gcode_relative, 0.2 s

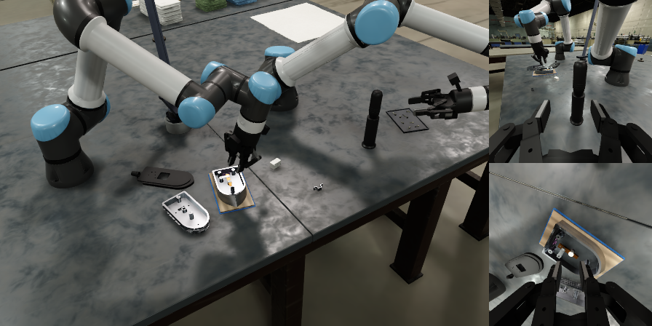R 433 21 104, -24 -21 -95, 92 27 -29, 28. L 569 600 170, -56 -82 -14, -83 56 1, 62. Camera 1306 -400 865, -70 36 -62, 49 87 -5

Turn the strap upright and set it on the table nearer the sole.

T1 G91 G1 X27.1 Y36.5 Z-1.4 A4.6 B0.7 C11.2 S28.1
T2 G91 G1 X-25.8 Y-1.3 Z-12.4 A-3.6 B1.7 C0.2 S58.0
